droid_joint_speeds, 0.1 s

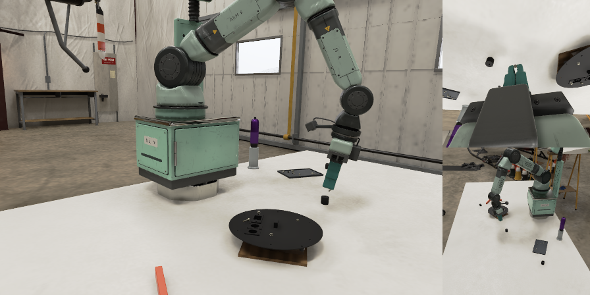R joints -24 51 5 104 -5 37 6, 385 177 846, -18 -9 -98, 44 -90 0, 6. Camera 806 -572 1091, -74 65 -19, 66 75 2

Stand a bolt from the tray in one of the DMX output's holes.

[0.43, -0.25, -0.10, 0.58, -0.12, -0.77, -0.29, 1.00]
